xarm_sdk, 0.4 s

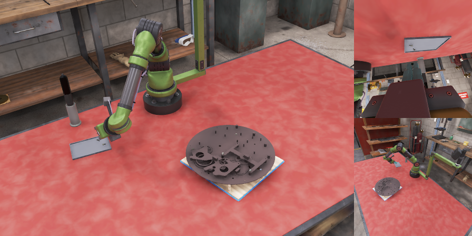R 153 -319 90, -77 -7 -64, 8 -100 0, 6. Camera 1238 -579 917, -72 37 -59, 50 87 -6
arm.set_servo_cartesian([152.7, -318.9, 89.5, 179.8, 50.5, 4.7])
arm.set_gripper_position(56)

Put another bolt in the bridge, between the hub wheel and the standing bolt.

arm.set_servo_cartesian([213.8, -238.3, 98.5, 179.6, 36.2, 9.5])
arm.set_gripper_position(0)
